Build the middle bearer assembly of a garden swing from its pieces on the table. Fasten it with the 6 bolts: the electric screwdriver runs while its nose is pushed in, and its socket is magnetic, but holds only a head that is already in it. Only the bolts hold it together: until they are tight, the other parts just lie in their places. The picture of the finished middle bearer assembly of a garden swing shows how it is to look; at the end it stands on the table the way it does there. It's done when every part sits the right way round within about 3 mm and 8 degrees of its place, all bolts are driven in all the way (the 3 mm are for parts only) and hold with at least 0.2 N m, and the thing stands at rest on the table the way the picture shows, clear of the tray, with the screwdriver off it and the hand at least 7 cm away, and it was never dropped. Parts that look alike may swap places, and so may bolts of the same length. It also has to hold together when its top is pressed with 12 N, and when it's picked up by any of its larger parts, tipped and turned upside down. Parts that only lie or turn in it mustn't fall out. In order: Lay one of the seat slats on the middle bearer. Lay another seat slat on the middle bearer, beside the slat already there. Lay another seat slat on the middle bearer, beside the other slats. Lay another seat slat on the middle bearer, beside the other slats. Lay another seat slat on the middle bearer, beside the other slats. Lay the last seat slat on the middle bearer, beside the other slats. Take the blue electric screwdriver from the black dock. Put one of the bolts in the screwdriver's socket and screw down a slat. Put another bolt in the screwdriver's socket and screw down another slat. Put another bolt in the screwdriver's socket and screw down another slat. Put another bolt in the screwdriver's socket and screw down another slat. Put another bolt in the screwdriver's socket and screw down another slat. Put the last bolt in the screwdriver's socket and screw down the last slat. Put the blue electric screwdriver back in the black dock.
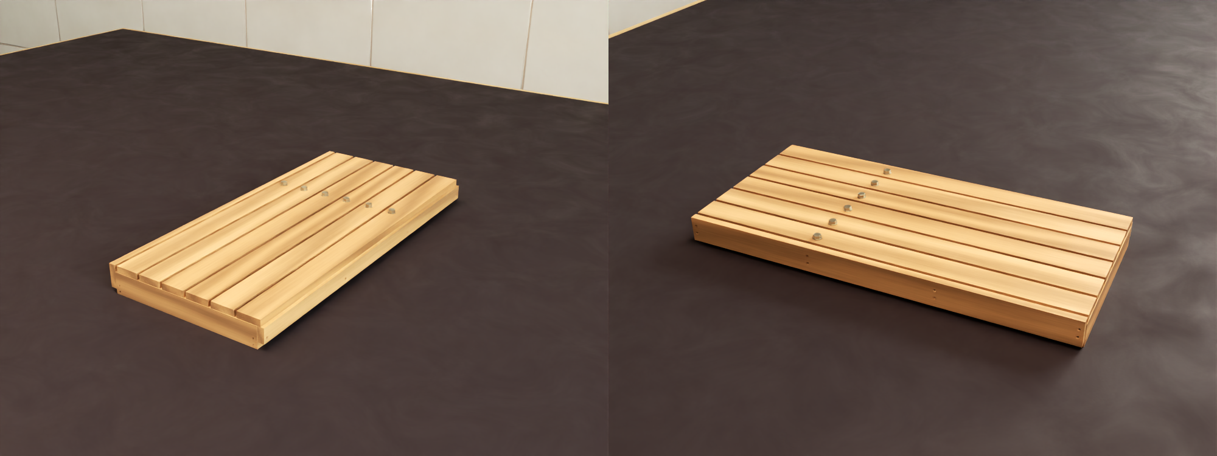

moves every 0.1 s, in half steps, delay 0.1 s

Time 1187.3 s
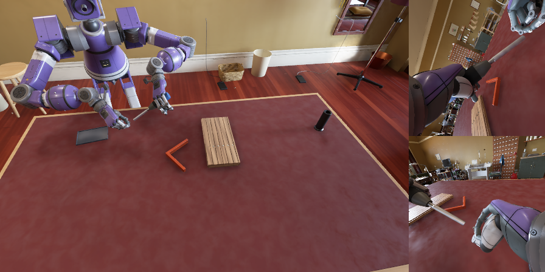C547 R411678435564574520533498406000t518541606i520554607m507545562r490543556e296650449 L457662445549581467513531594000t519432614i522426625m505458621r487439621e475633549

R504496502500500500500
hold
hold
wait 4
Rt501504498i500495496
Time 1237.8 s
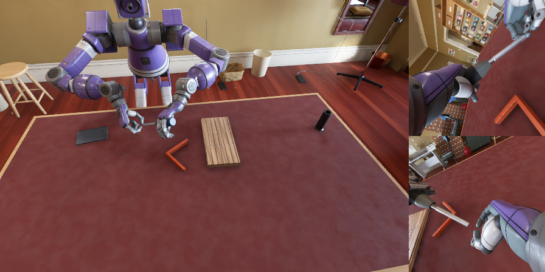C547 R427677430577563508479538410001t517535607i518559608m507543574r490540566e325642475 L464662403512583445577527557000t518432614i521426625m505458621r487439621e519629504

hold
hold
Lm500504498
hold
hold
Lm500506497
hold
hold
Lm500504498
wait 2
Lm500506496
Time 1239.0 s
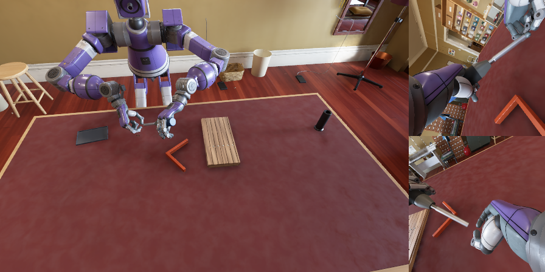C547 R427677430577563508479538410001t517535607i518559608m507543574r490540566e325642475 L464662403512583445577527557000t519432614i521426625m505458621r487439621e519629504

Lm500507496
Lm500506497
Lm500503500
Lm500502500
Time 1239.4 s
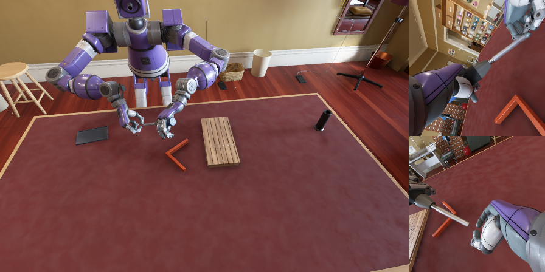C547 R427677430577563508479538410001t517535607i518559608m507543574r490540566e325642475 L464662403512583445577527557000t518432614i521426625m505459620r487439621e519629504

hold
hold
Lm501503498
hold
hold
Lm501504498
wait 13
Lt502481487
hold
Lt502481486i500510499
Lt502480485
hold
Lt502481486i500511498
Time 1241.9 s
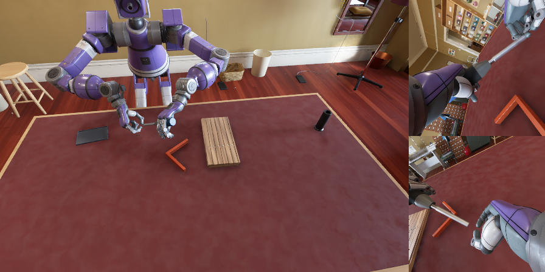C547 R427677430577563508479538410001t517535607i518559608m507543574r490540566e325642475 L464662403512583445577527557000t517432614i521426625m504457621r487439621e519629504

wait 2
Lm501505498
hold
Lm501507496
Lm500510493
hold
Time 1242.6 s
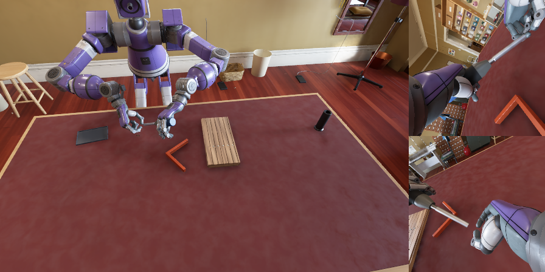C547 R427677430577563508479538410001t517535607i518559608m507543574r490540566e325642475 L464662403512583445577527557000t519432614i522426625m506457622r487439621e519629504

Lm500505498
Lm500502500
Lm500503499
Lt502481486m500508495
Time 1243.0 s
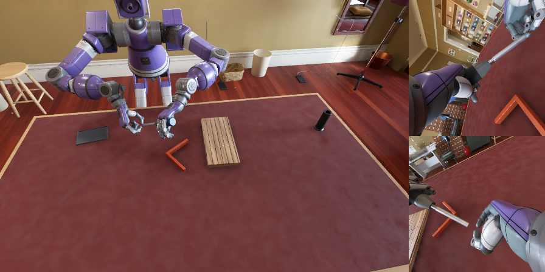C547 R427677430577563508479538410001t517535607i518559608m507543574r490540566e325642475 L464662403512583445577527557000t518432614i522426625m505458621r487439621e519629504

Lm500509494
Lm500507496
Lm500503499
L498498502502498500500
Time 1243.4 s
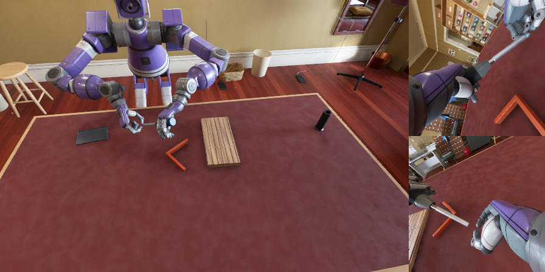C547 R427677430577563508479538410001t517535607i518559608m507543574r490540566e325642475 L464662403512583445577527557000t518432614i522426625m505460619r487439621e519629504

L501498512502492500500m500504498
L502498526500484498500m500507496
L505498540500476498500
L506494548498468498500m500506497
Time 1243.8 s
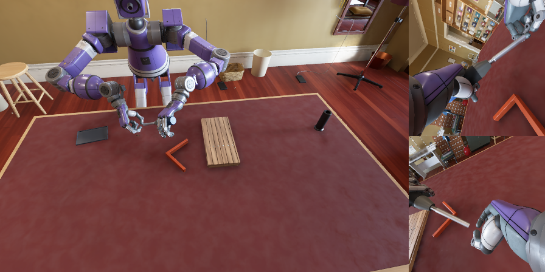C547 R427677430577563508479538410001t517535607i518559608m507543574r490540566e325642475 L465662406516583446574526562000t518432614i522426625m505458621r487439621e520630506

L506492552498466496500m500504498
L506492554496466496500
L508494554494464496500
L506496554494466494500m500506497
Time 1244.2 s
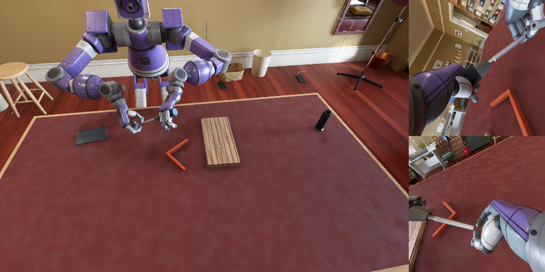C547 R427677430577563508479538410001t517535607i518559608m507543574r490540566e325642475 L467661417531581449557527578000t518432614i522426625m505458621r487439621e522634510

L503496544496472494500
Rt500499500i500501500 L502496530496480496500e496504496
R492502501495496508500 L501498518498488498500m500505497
R482502503489492517500
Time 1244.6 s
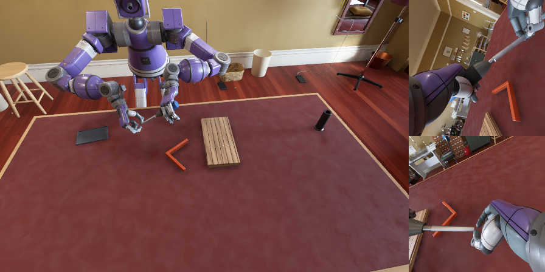C547 R427677430577563508479538410001t517535607i518559608m507543574r490540566e325642475 L468660426543577453540530586000t518432614i522426625m505459621r487439621e521637511

R472504504488490523500
R466508505486488529500
R464508505484484531500
R464508505486484531500 Lt503481486
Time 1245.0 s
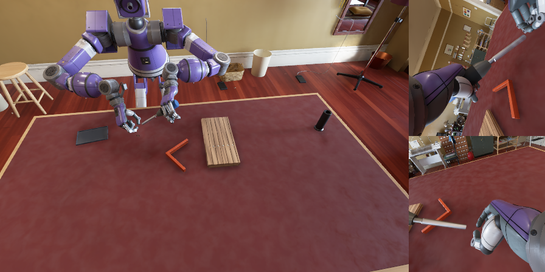C547 R421679431565576507480526406002t517534607i518560608m507543574r490540566e323639475 L468660427545577454539530587000t518432614i522426625m505459620r487439621e521637510

R466506505486484531500 Lm500505498
R468508504488484531500e494478494
R468508502488484531500
R464508501490482531500
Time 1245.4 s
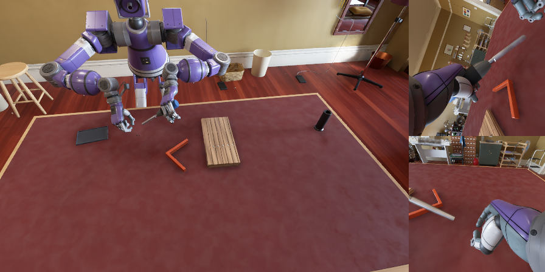C547 R413681432545589505487512402002t517534607i518560608m507543574r490540566e321635475 L468660427545577454539530587000t519432614i522426625m505458621r487439621e521637510

R466508503492482531500
R466508503492482531500
R466508503492482531500
R468508502494482531500
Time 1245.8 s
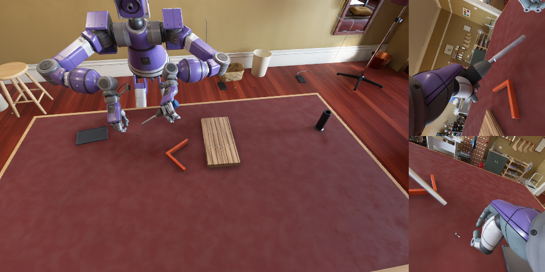C547 R404683432521598503500503400002t517534607i518560608m507543574r490540566e320632474 L468660427545577454539530587000t519432614i522426625m505458621r487439621e521637510

R472506502496484526500
R476506504498486522500e498484498 L500498500500500502500
R486504503499492512500
hold
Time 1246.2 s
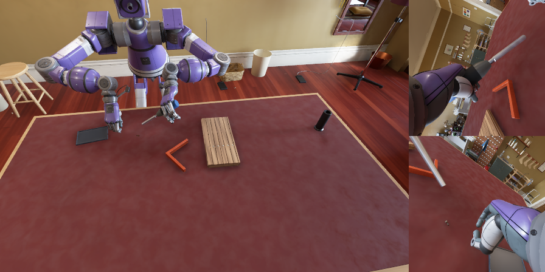C547 R397685433501600501512501401002t517534607i518560608m507543574r490540566e320629474 L468660427544577454539530587000t519432614i522426625m505458621r487439621e521637510

L500500502
hold
hold
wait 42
L501494490502508502500
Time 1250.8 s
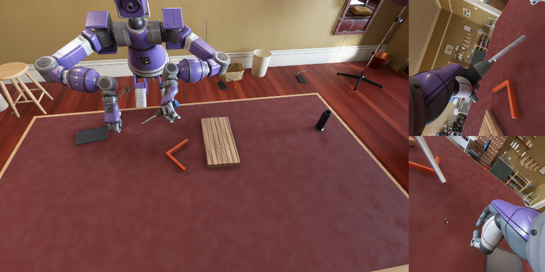C547 R396685433500600501513501401002t517534607i518560608m507543574r490540566e320629474 L469660427544577454539530587000t519432614i522426625m505458621r487439621e521637511

L502492478504516504500
L507490465506522504500t503481486
L511488455508530505500m500506496
L510484451508534505500
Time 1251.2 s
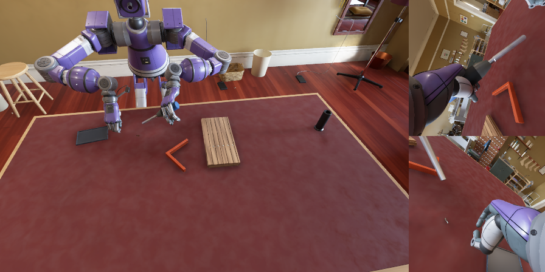C547 R396685433500600501513501401002t517534607i518560608m507543574r490540566e320629474 L469659422539578452547528583000t519432614i522426625m505458621r487439621e522635511

L510484451506534506500
L508484451504534506500
L510484451502534506500m500505498
L509486461500530504500
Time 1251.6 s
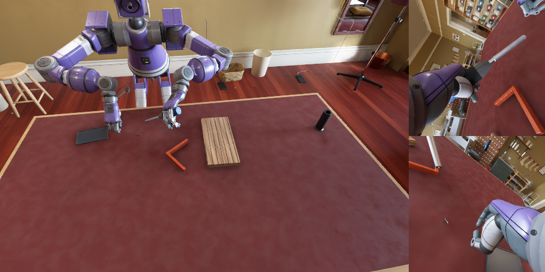C547 R396685433500600501513501401002t517534607i518560608m507543574r490540566e320629474 L471657411524582448566525570000t519432614i522426625m505459620r487439621e523629510

L506488471500522504500e497478488
L503492484500512504500
hold
R510502503500508500500
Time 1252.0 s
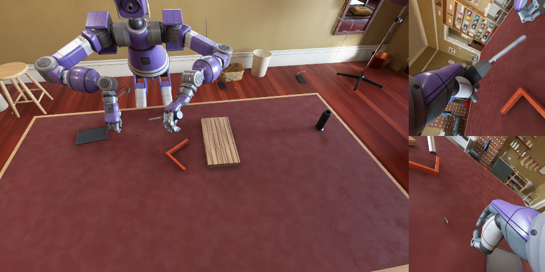C547 R397685433500600501513501401002t517534607i518560608m507543574r490540566e320629474 L472655405513583445577526558000t519432614i522426625m505458621r487439621e522625508

R521508506500518500500
R531512510498526500500
R535516511498532502500
R537516513500534502500
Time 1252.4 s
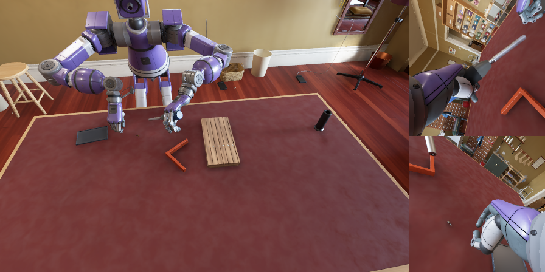C547 R401687434500600500501500400002t517534607i518560608m507543574r490540566e326632471 L472655405513583445577527558000t519432614i522426625m505458621r487439621e522625508

R537516515500534500500e566520477
R531514514500528500500
R525510510500524502500
R514506505500514502500
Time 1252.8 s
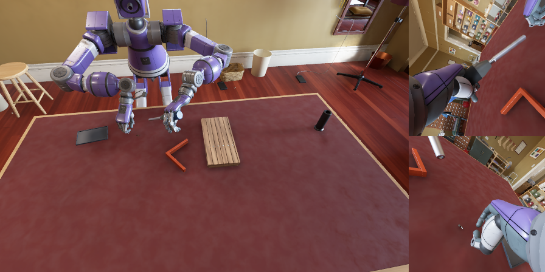C547 R408690437500600501476500403002t517534607i518560608m507543574r490540566e339636466 L472655405513583445577527558000t519432614i522426625m505458621r487439621e522625508

L500498500
hold
R498500502500500500500
hold
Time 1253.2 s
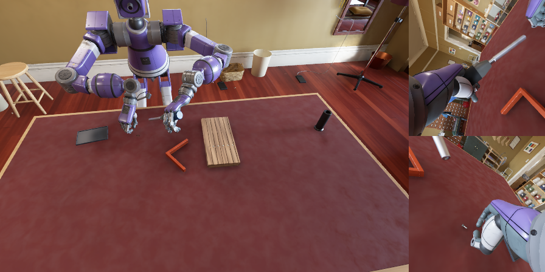C547 R410691438499600501470500404002t517534607i518560608m507543574r490540566e343638466 L472655404513583445577527558000t519432614i522426625m505458621r487439621e522625508

hold
R500500500
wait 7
R502502500
R510508493
R517514487
R523518484500498500500
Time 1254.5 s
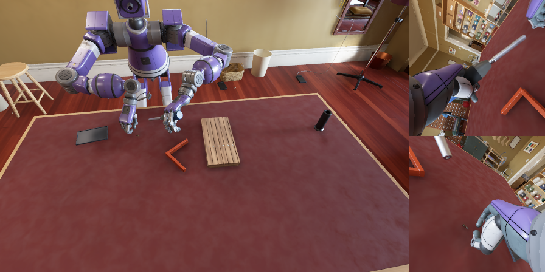C547 R411692437499600501470500405002t517534607i518560608m507543574r490540566e344638465 L472655405513583445577527558000t519432614i522426625m505458621r487439621e522625508

R521522484
R513524489500498498500
R508524495
R502518502
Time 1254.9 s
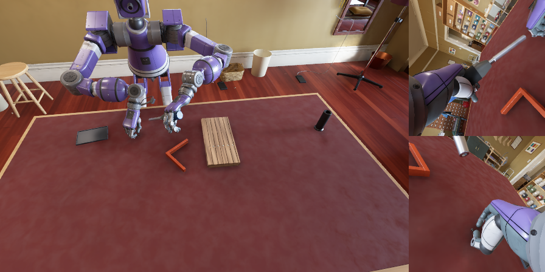C547 R415697434499600501471501404002t517534607i518560608m507543574r490540566e348641465 L472655404513583445577527558000t519432614i522426625m505458621r487439621e522625508

R500514502
R500510500
R500510500
Lt504481486
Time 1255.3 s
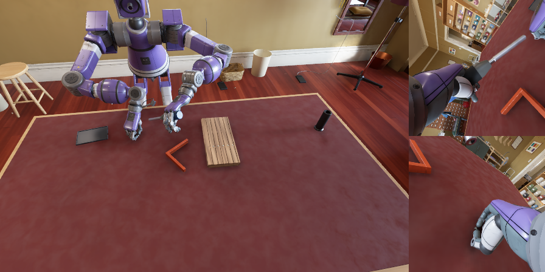C547 R415699434500600501472500404002t517534606i518559607m507543574r490540566e348642466 L472654405513583445577527558000t519432614i522426625m505458621r487439621e522625508

Rt500502500i500499501
Rt500502499i500499500r500500499
Rt501505498i501497499m500500498r500500497
Rt501506497i501496498m500500497
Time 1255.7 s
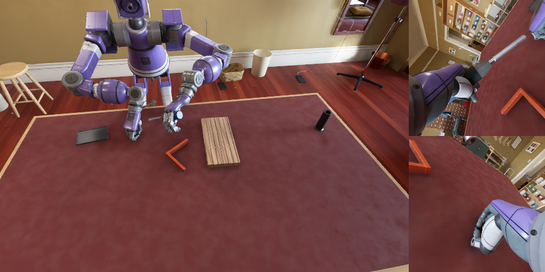C547 R415700434500600500471500404000t517536606i519558606m507543574r490540566e348642466 L472655405513583445577527558000t519432614i522426625m505458621r487439621e522625508

Rm500500497r500500497
Rt500502499i500498500m500500497r500500497 Lm500505497
Rt500501500i500498501m500500497r500500497
Rm500500497r500500497 Li499511498
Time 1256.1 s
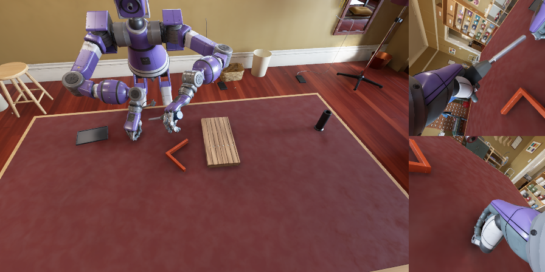C547 R415700434500600500471500404000t518540603i519555604m507543570r490540561e348642466 L472655405513583445577527558000t519432614i522426625m505459621r487439621e522625508

Rt500502500i500497501m500500497r500501497
Rt500501500m500500497
Rt500500501i500499501m500500497r500501498
Rm500501498r500501499
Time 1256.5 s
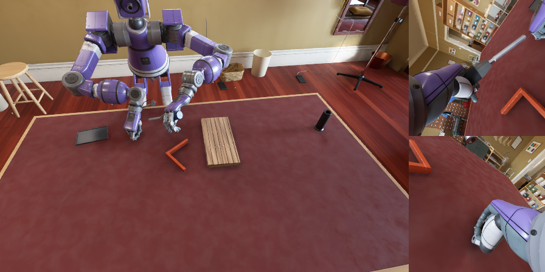C547 R415700433500600500471500404000t518540604i519555606m507543566r490541558e348642466 L472655405513583445577527558000t519432614i522426625m505459620r487439621e522625508

Rt500501500i500498500m500501500r500501500
Rt500504498i500497499m500501500r500501500
Rm500501499r500501499
hold
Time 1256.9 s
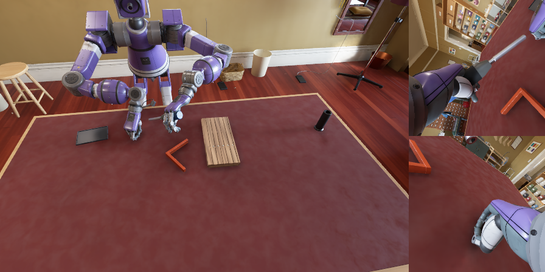C547 R415700433500600500471500404000t518540604i519555605m507544565r490543557e348642466 L472655405513583445577527558000t519432614i522426625m505459620r487439621e522625508

Ri501496499
Rm500500499r500500499 Lt503480486
R498504504
R498502504
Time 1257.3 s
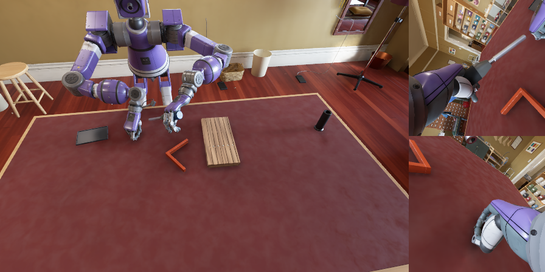C547 R415700434500600500471500404000t518541604i520554606m507545563r490543556e348642466 L472655405513583445577527558000t519432615i522427625m505458620r487439621e522625508

R498500504t500503499e502492496 Lt503479485m500505498
R498494502
R500488502
R500482500t501504499i500496498
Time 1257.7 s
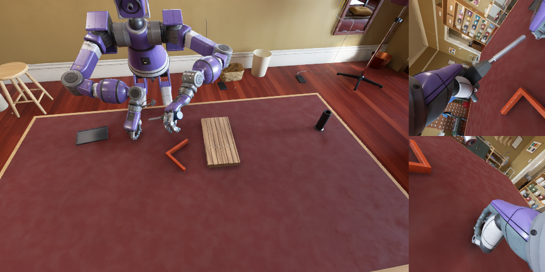C547 R415699434500600501472501404000t517541604i520554606m507545563r490543556e348641465 L472655404513583445577527558000t519432615i521427625m505458621r487439621e522625508

R500478500 Lt504479484m500505497
R500476500
R500478502i501495497
Lt503480485m500506497
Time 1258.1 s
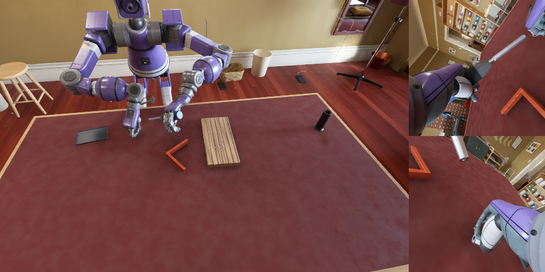C547 R415694434500600501472501404000t518541605i519554607m507545563r490543556e347639465 L472655404513583445577527558000t519432614i522426625m505458621r487439621e522625508

hold
hold
R500500500 Lm500504498
hold
R500494500498500498500
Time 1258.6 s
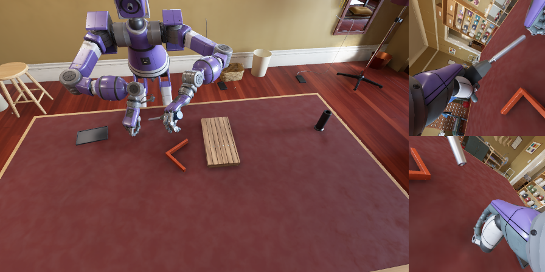C547 R415693434499600501472501404000t518541605i519554607m507545563r490543556e347639465 L472655404513583445577527558000t519432614i522426625m505458621r487439621e522625508

R502484500495502492500 Lm500507496
R504478500491506485500
R508480497486508477500
R510482497484510473500 Lm500503499
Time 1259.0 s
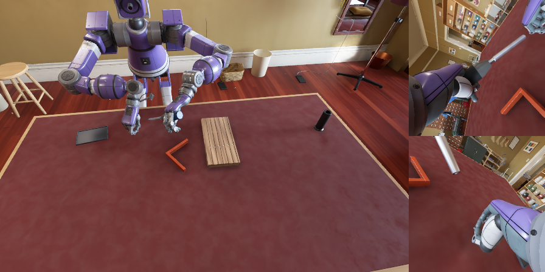C547 R416690434506600497470499405000t518541605i519554607m507545563r490543556e345639465 L472655404513583445577527558000t519432614i522426625m505459620r487439621e522625508

R508480497484510469500
R510482497484510467500e473508512
R508482495486510469500 Lm500505497
R510484495486510469500
